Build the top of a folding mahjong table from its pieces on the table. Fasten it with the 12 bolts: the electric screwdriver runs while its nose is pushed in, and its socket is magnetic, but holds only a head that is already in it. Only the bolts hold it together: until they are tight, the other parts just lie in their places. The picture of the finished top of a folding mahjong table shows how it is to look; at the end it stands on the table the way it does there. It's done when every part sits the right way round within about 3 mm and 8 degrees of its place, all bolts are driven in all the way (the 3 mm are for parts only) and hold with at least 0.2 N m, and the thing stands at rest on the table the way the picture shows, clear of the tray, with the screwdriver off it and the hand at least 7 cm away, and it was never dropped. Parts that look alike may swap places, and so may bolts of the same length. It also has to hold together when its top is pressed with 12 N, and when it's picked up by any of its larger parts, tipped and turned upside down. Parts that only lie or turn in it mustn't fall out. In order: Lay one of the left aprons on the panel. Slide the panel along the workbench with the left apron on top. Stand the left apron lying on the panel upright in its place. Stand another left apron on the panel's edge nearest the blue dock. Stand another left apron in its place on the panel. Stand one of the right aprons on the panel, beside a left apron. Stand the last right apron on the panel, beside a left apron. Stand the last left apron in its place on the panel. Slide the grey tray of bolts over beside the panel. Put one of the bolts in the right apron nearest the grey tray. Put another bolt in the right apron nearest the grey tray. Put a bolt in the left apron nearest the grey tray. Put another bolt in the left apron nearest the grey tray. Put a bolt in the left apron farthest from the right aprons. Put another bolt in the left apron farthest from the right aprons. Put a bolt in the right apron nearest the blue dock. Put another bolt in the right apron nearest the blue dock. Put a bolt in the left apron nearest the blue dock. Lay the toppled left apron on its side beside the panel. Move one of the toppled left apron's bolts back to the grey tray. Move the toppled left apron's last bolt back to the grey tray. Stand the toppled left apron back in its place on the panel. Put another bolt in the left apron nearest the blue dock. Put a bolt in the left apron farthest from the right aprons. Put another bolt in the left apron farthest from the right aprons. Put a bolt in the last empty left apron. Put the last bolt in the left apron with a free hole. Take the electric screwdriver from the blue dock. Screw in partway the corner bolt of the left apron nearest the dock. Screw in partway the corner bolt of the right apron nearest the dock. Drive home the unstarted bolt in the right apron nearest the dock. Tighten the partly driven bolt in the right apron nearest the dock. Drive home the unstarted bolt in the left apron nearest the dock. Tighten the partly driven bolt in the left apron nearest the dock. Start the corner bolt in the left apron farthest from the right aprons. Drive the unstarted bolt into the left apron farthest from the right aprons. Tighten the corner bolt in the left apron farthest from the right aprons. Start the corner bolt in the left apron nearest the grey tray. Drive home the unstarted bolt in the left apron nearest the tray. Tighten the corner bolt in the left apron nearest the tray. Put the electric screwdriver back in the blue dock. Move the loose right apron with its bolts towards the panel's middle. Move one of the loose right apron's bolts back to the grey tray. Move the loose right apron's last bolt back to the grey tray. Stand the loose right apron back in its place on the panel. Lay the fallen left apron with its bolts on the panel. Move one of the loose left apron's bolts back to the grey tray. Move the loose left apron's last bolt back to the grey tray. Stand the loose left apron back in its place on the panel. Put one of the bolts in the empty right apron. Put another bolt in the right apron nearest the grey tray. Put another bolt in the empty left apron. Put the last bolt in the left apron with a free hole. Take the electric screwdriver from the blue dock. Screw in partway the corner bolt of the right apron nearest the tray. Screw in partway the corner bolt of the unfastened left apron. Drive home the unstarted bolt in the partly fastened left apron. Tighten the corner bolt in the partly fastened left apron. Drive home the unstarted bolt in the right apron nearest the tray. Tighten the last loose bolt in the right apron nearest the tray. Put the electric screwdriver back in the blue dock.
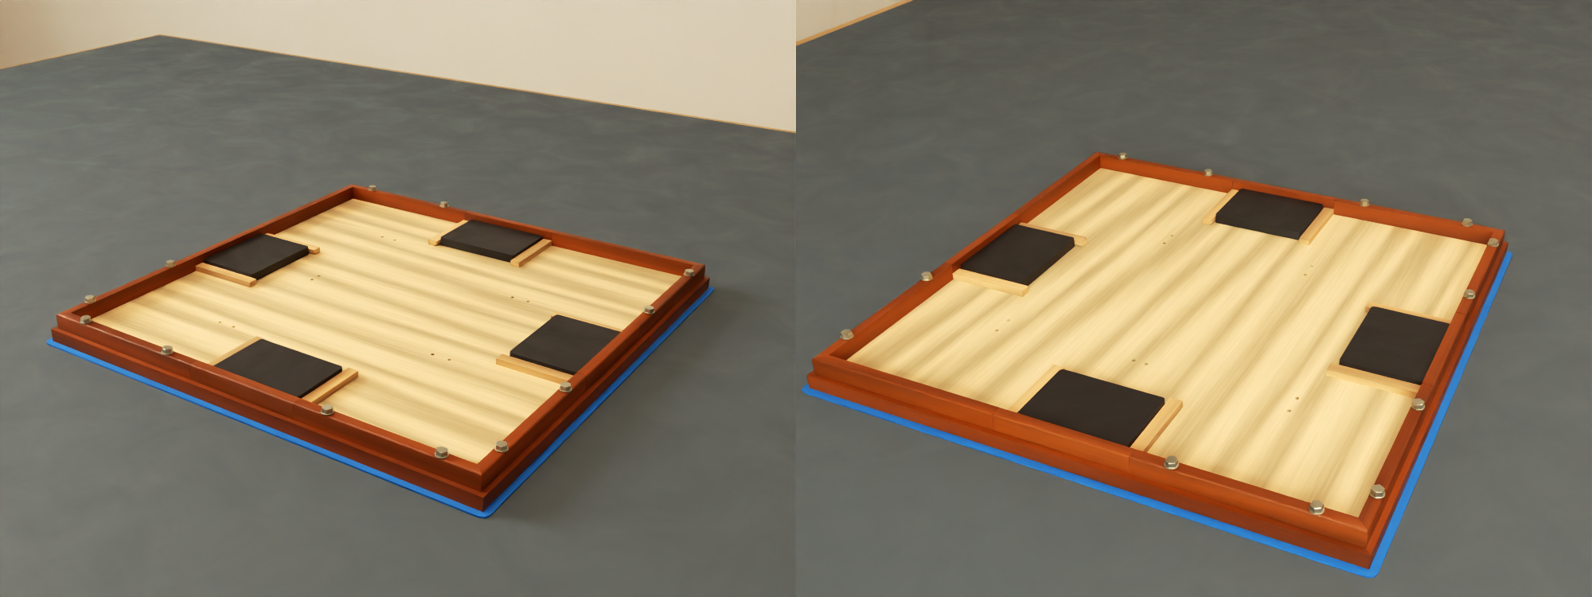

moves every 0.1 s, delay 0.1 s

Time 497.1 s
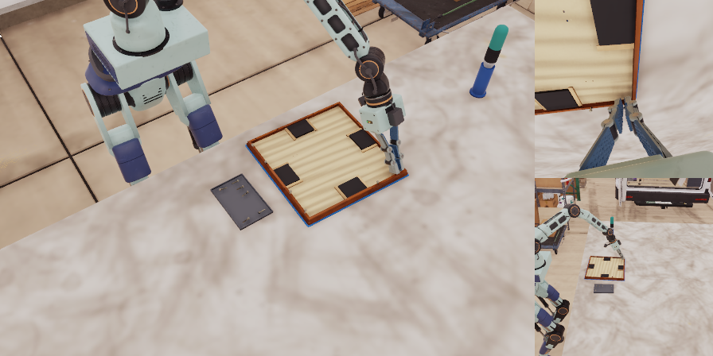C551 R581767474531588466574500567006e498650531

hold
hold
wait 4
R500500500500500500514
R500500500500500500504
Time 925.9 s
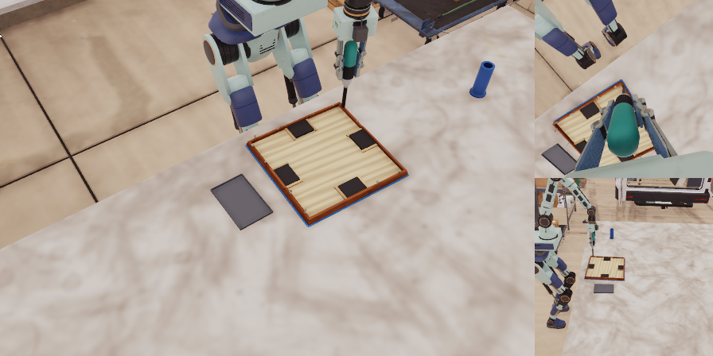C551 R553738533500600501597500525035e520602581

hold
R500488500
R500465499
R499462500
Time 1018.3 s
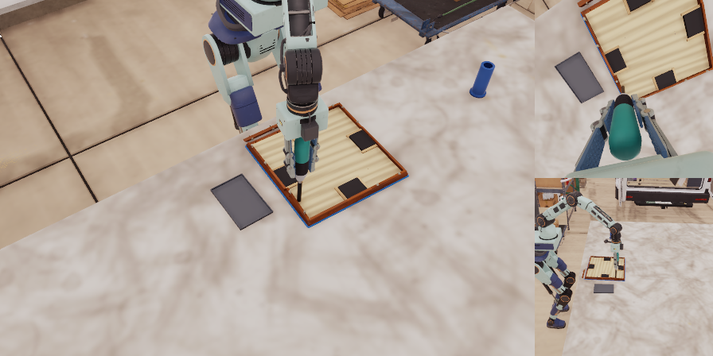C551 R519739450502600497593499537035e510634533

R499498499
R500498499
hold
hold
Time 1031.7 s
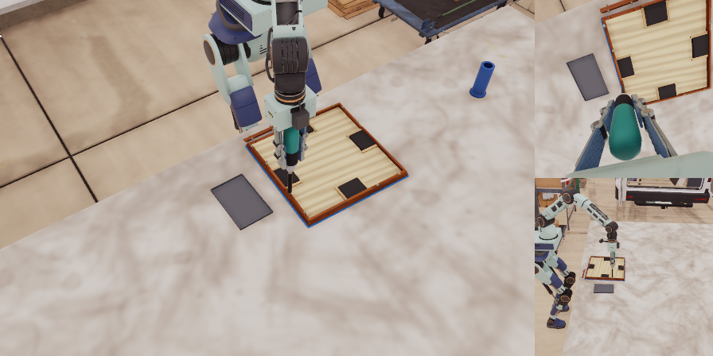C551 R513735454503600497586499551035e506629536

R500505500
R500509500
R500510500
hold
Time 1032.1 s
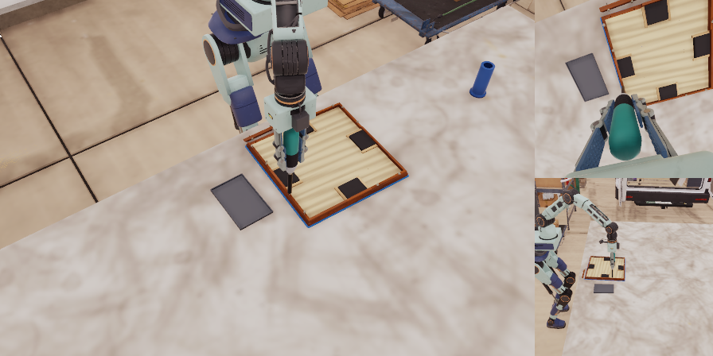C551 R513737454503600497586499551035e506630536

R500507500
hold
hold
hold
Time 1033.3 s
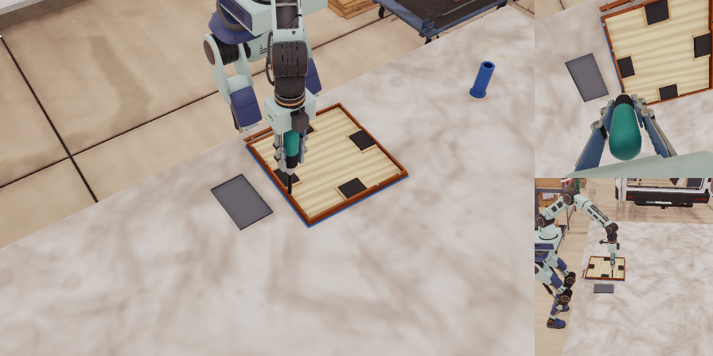C551 R513737454503600497586499551035e506630535

hold
hold
hold
hold
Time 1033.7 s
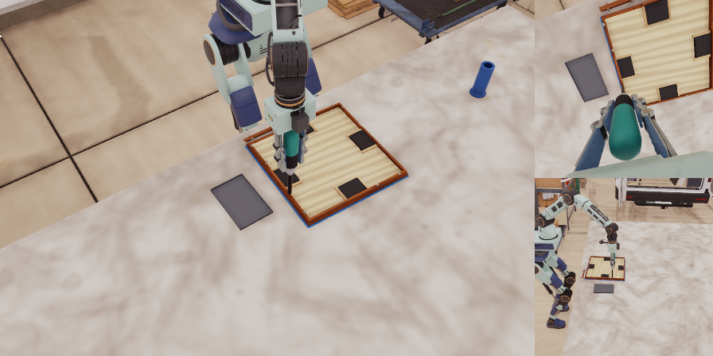C551 R513737454503600497586499551035e506630535

hold
hold
hold
R500506500
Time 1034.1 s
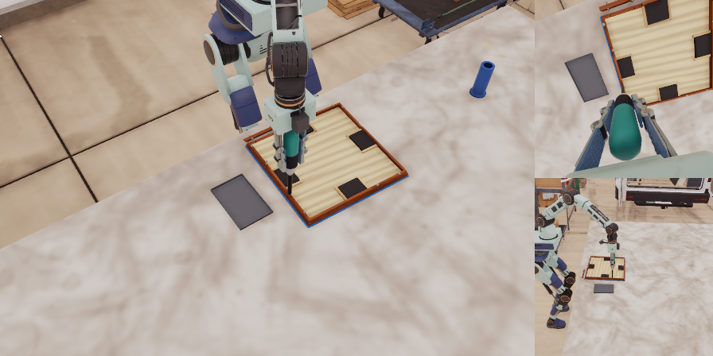C551 R513737454503600497586499551035e506630535

R500507500
hold
hold
R500507500
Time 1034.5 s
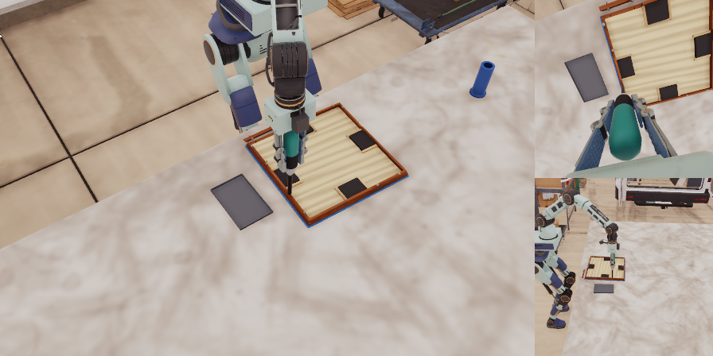C551 R513738454503600497586498551035e506630535

hold
hold
R500507500
hold
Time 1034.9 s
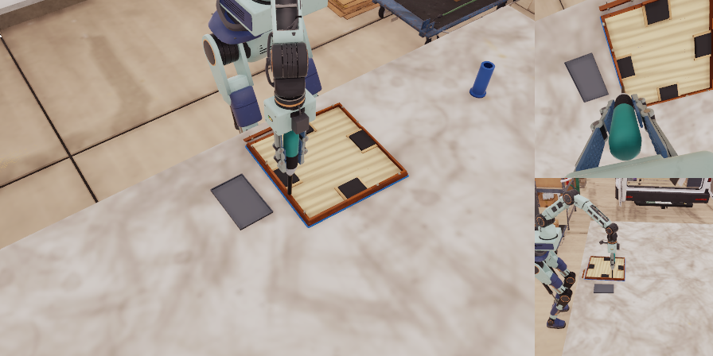C551 R513738454503600497586498551035e506630535

R500507500
hold
R500507500
hold
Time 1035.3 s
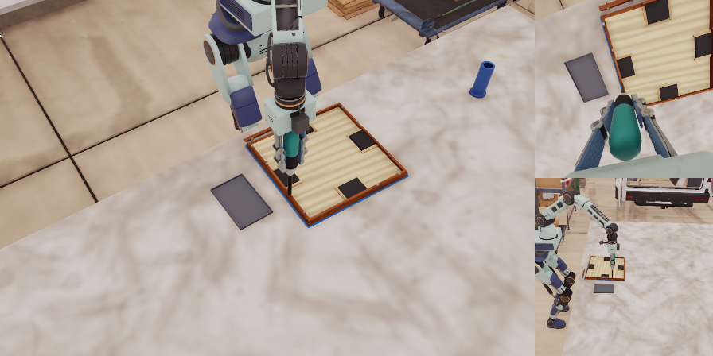C551 R513738454503600497586498551035e506631535

R500507500
hold
hold
hold
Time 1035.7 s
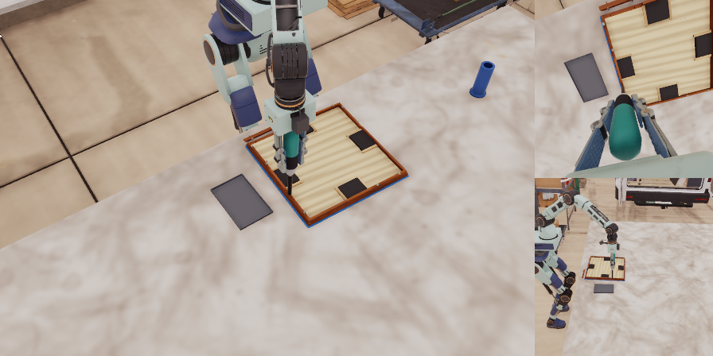C551 R513738454503600497586499551035e506631535

hold
hold
R500507500
hold
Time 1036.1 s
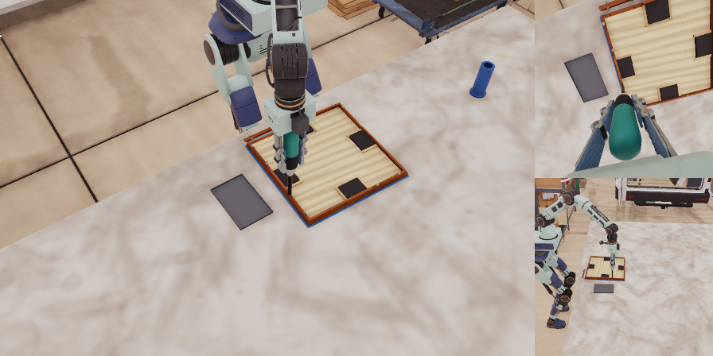C551 R513738454503600497586498551035e506631535

hold
hold
R500507500
hold
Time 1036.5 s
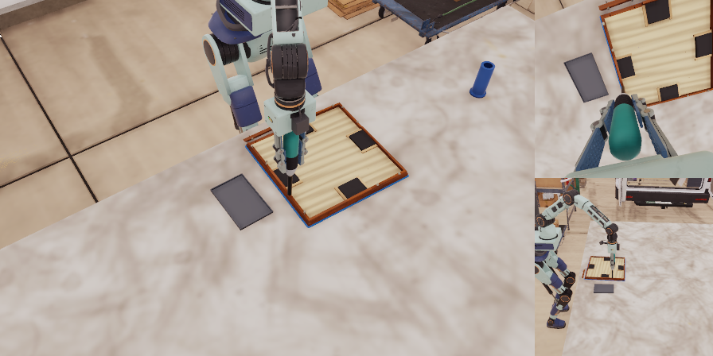C551 R513738454503600497586498551035e506631535

hold
hold
hold
hold
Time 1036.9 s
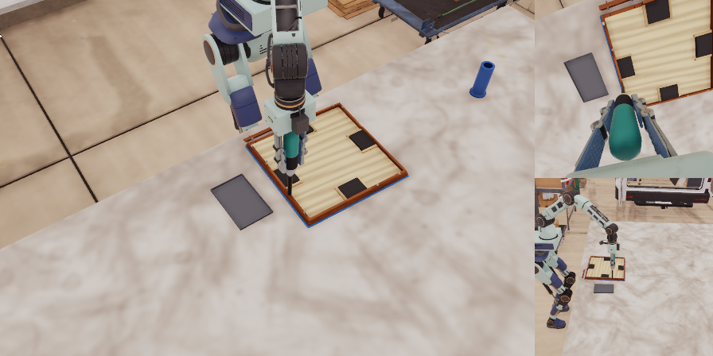C551 R513738454503600497586499551035e506631535

R500504500
R501485500
R501464500
R501466500
R500484501
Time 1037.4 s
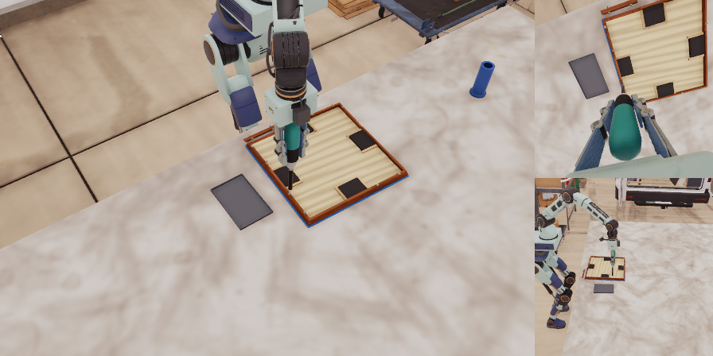C551 R513728454503600497586499551035e506627538

hold
hold
hold
hold
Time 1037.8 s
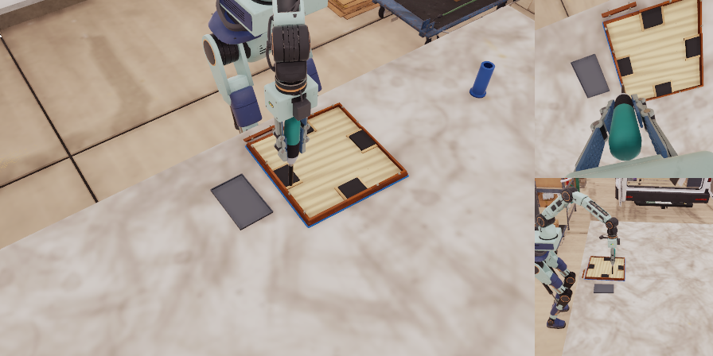C551 R513728454503600497586499551035e506627538

hold
hold
hold
hold
R502500496500497500500
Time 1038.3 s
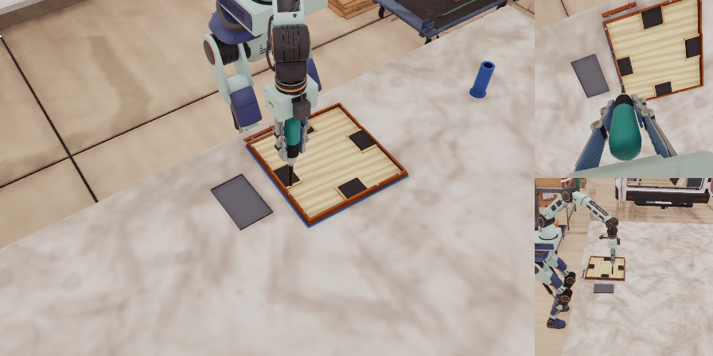C551 R513728454503600497586499551035e506627538

R505502491500492500500
R510504483500486500500
R514506476499481500500
R516507473499480500500
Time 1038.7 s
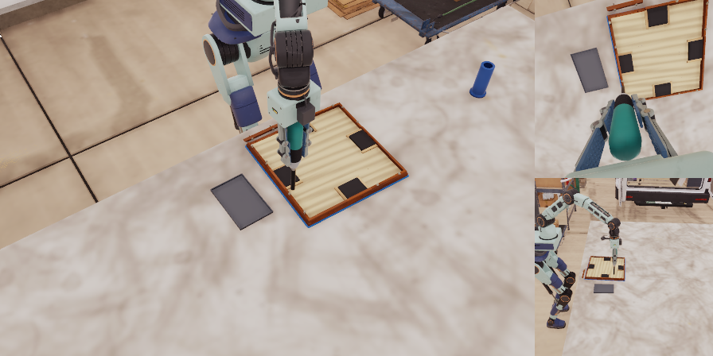C551 R516729449504600498577498564035e506634533

R514508475499481500500
R510508483499487500500
R505508492499494500500
R502506497499498499500
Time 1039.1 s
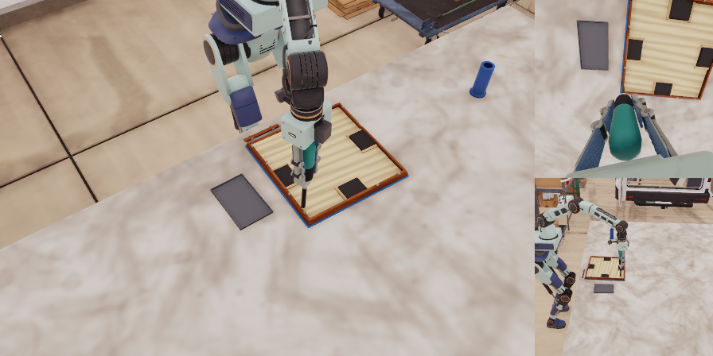C551 R521733440504600499561499579035e507643527

R500503499
hold
R500499501
hold
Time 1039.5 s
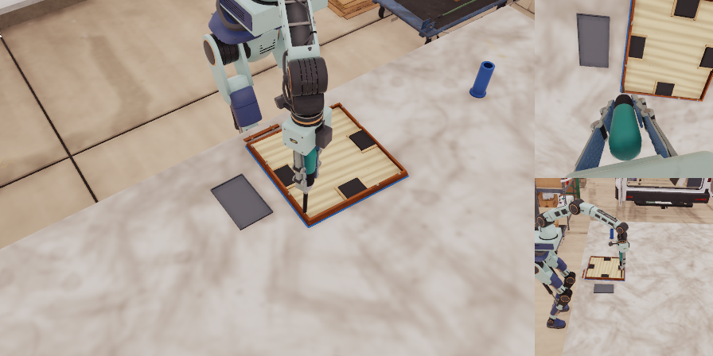C551 R521735439505600498559499580035e507645526

hold
R500499500
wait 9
R500498501
hold
hold
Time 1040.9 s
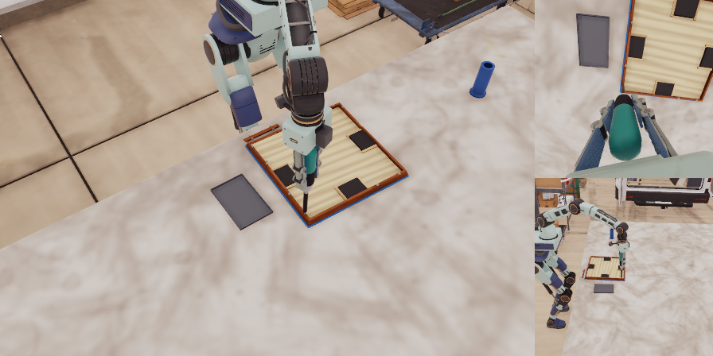C551 R522735440505600498559499580035e507644526

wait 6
R500501500
R500506500
R500510500
R500509500
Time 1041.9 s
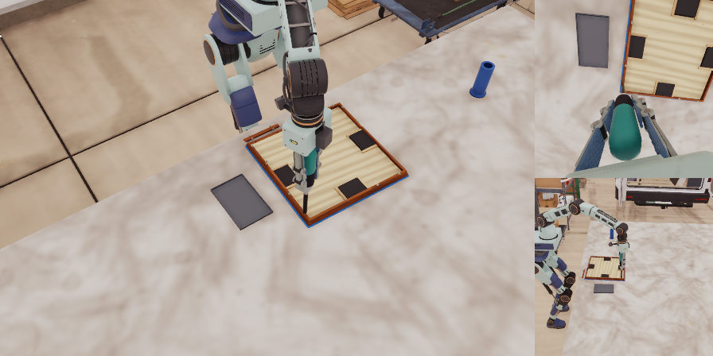C551 R522737440505600498559499580035e507645526

R500508500
hold
R500507500
hold
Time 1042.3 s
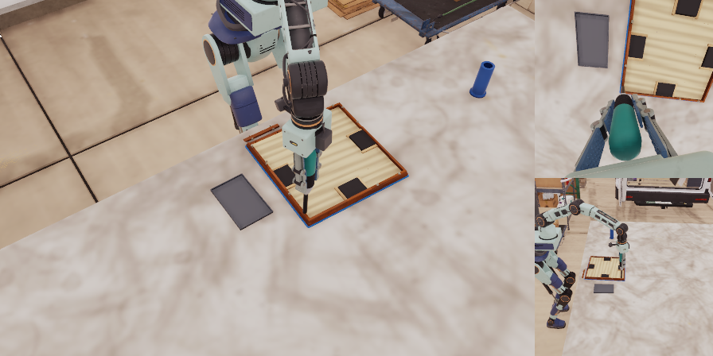C551 R522737440505600498559499580035e507646525

hold
R500506500
hold
hold
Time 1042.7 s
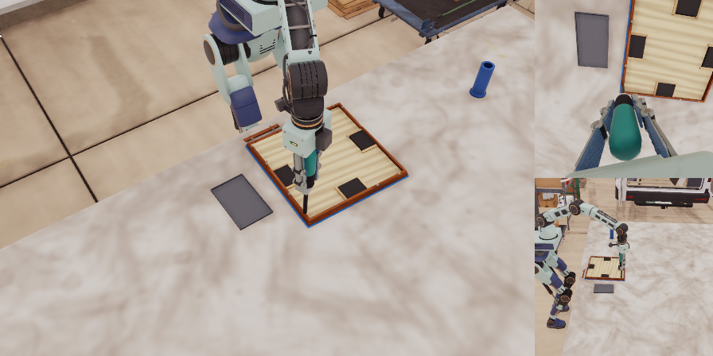C551 R522737440505600498559499580035e507646525

hold
R500506500
hold
hold
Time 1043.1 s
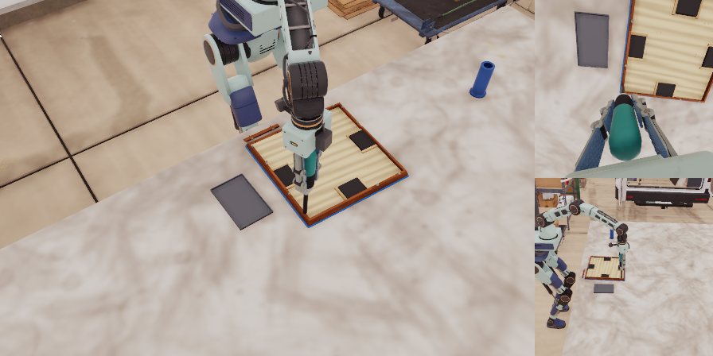C551 R522737440505600498559499580035e507646525

R500506500
hold
hold
R500506500
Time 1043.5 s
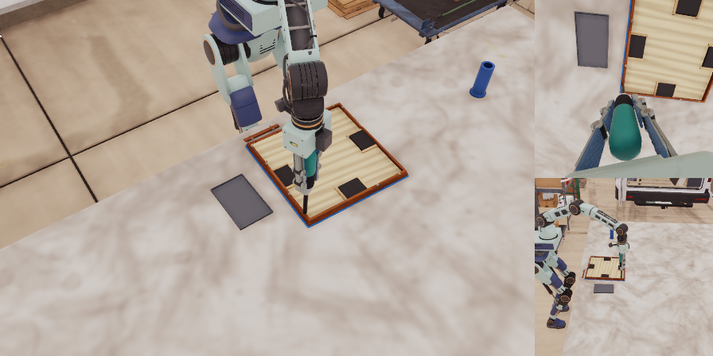C551 R522738440505600498559499580035e507646525

hold
hold
R500506500
hold
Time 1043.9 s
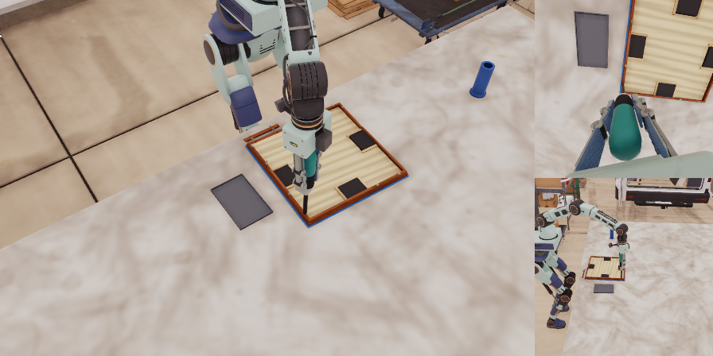C551 R522738440505600498559499580035e507646525

R500506500
hold
hold
R500506500
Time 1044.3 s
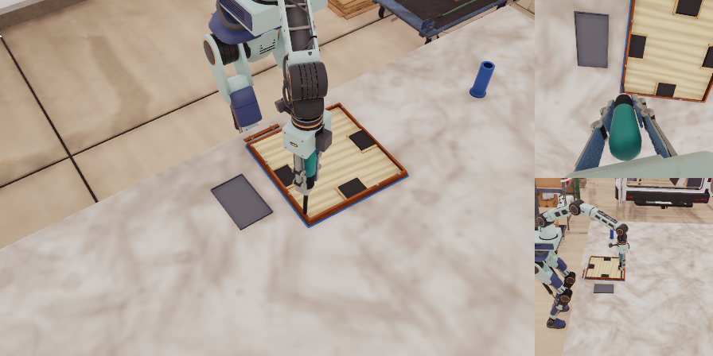C551 R522738440505600498559499580035e507646525

hold
hold
hold
hold
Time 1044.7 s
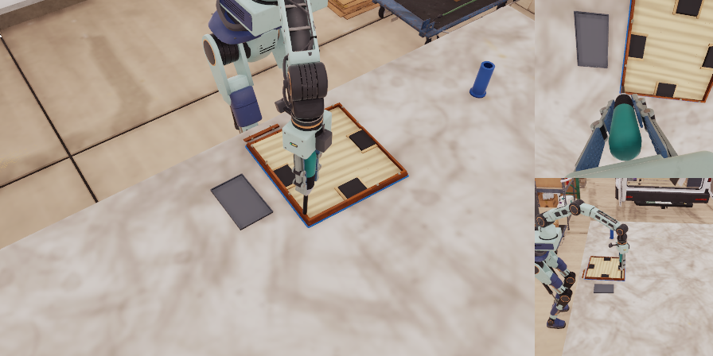C551 R522738440505600498559499580035e507646525

hold
R500506500
hold
hold
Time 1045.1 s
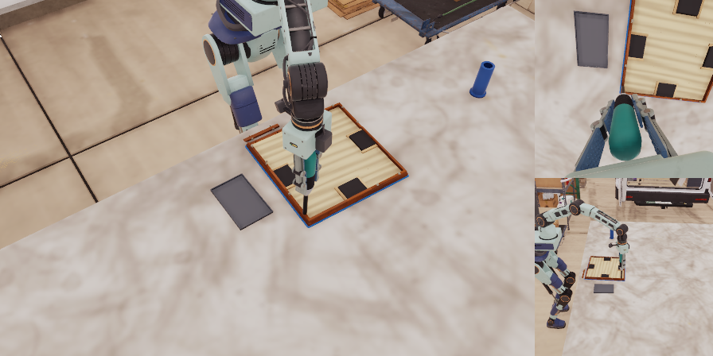C551 R522738440505600498559499580035e507646525

R500506500
hold
hold
hold
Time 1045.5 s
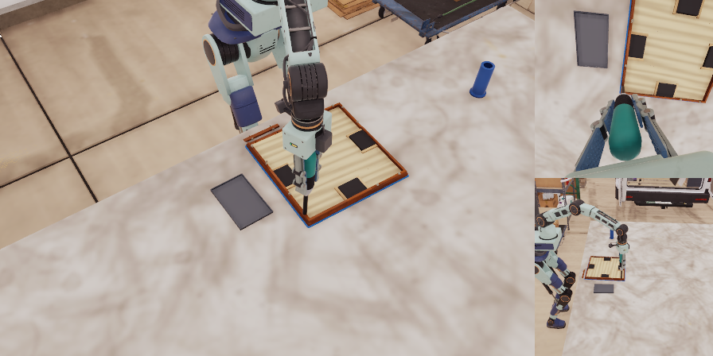C551 R522738440505600498559499580035e507646525

hold
R500506500501500500500
hold
hold
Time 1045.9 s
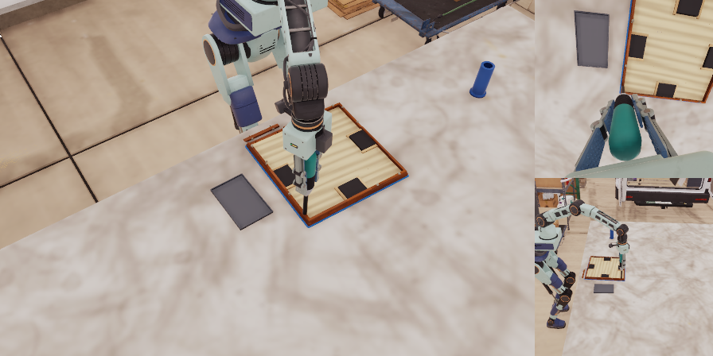C551 R522738439505600498559499581035e507647525

R500498501
R500477501
R500463501500500500500
R500468501
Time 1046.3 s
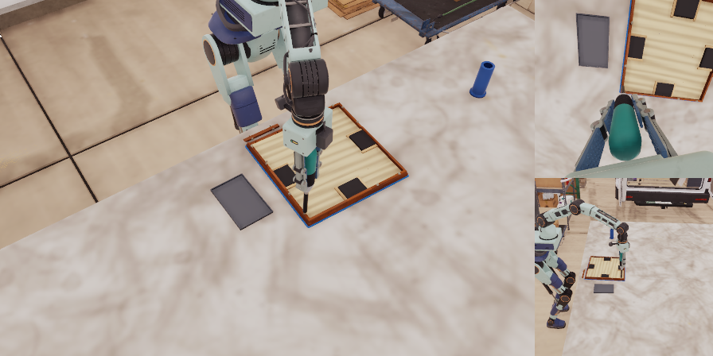C551 R522733439505600499559498581035e507645526

R500489501
hold
hold
hold
